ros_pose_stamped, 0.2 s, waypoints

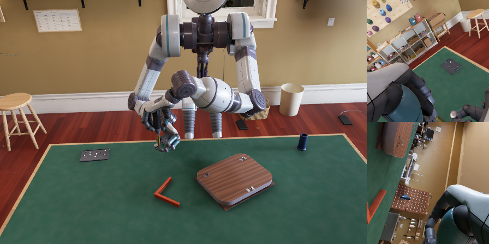R 663 -250 931, 81 -55 -18, 58 77 26, 0, tips 24 50 133, 28 63 135, 9 55 81. L 662 -250 1061, -2 -2 -100, 11 99 -2, 23, tips 21 -36 153, 33 -79 154, 9 -80 154. Base. Camera 1793 -144 1795, -85 0 -53, 2 100 -3
right_pose: {position: {x: 0.6631, y: -0.2497, z: 0.9309}, orientation: {x: 0.321, y: 0.698, z: -0.105, w: 0.632}}
right_gripper: {position: 0.0000}
right_thumb: {thumb_x: 0.0243, thumb_y: 0.0495, thumb_z: 0.1332}
right_index: {index_x: 0.0281, index_y: 0.0633, index_z: 0.1347}
right_middle: {middle_x: 0.0086, middle_y: 0.0552, middle_z: 0.0811}
left_pose: {position: {x: 0.6615, y: -0.2504, z: 1.0608}, orientation: {x: -0.054, y: -0.998, z: 0.009, w: 0.009}}
left_gripper: {position: 0.0228}
left_thumb: {thumb_x: 0.0213, thumb_y: -0.0362, thumb_z: 0.1529}
left_index: {index_x: 0.0334, index_y: -0.0793, index_z: 0.1545}
left_middle: {middle_x: 0.0092, middle_y: -0.0796, middle_z: 0.1543}
base: {forward: 0.0000, left: 0.0000, turn_left: 0.000}

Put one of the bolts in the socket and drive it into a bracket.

right_pose: {position: {x: 0.6575, y: -0.2470, z: 0.9309}, orientation: {x: 0.319, y: 0.698, z: -0.106, w: 0.632}}
right_thumb: {thumb_x: 0.0243, thumb_y: 0.0485, thumb_z: 0.1322}
right_index: {index_x: 0.0276, index_y: 0.0668, index_z: 0.1347}
right_middle: {middle_x: 0.0087, middle_y: 0.0542, middle_z: 0.0846}
left_pose: {position: {x: 0.6609, y: -0.2486, z: 1.0704}, orientation: {x: -0.043, y: -0.999, z: 0.007, w: 0.009}}
left_gripper: {position: 0.0079}
left_thumb: {thumb_x: 0.0234, thumb_y: -0.0633, thumb_z: 0.1438}
left_index: {index_x: 0.0320, index_y: -0.0665, index_z: 0.1498}
left_middle: {middle_x: 0.0084, middle_y: -0.0660, middle_z: 0.1487}
